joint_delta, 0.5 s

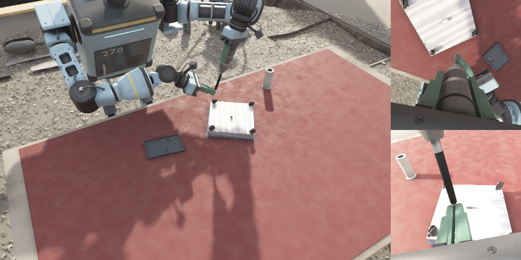R joints 101 3 -82 93 -139 41 26, 501 235 143, 35 81 -46, 93 -34 11, 1. L joints 120 55 -60 97 106 -106 68, 505 290 282, 1 -30 -95, 36 -89 28, 36. Torso joints 350. Base. Camera 1362 -310 909, -63 34 -70, 47 88 1

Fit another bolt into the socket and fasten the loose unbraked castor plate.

R497501502501496495499499 L496501500501502504500464 B500500500
